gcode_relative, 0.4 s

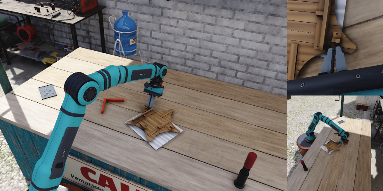R 781 -257 799, -42 4 -90, 8 100 0, 6. Base. Camera -267 -667 1732, 73 32 -61, 41 -91 2

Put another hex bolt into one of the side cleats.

G91 G1 X-0.3 Y-0.2 Z-1.2 A0.0 B0.0 C0.0 S0.1
